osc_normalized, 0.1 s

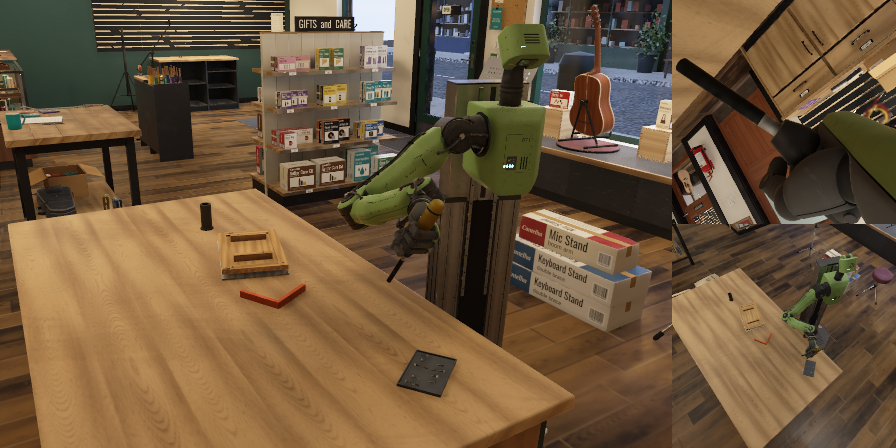R 549 -468 318, 53 -84 14, 79 42 -45, 0, tips 35 64 103, 20 38 68, 6 36 68, -9 34 62. Base. Camera 1602 -786 750, -92 17 -34, 18 98 1

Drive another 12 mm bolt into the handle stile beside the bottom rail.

[0.029, 0.081, -0.068, -0.068, 0.051, 0.055, 1.00, 0.000, 0.000, 0.000, 0.000, 0.000, 0.000, 0.000, 0.000, 0.000, 0.000, 0.000, 0.000, 0.000, 0.000, 0.000]
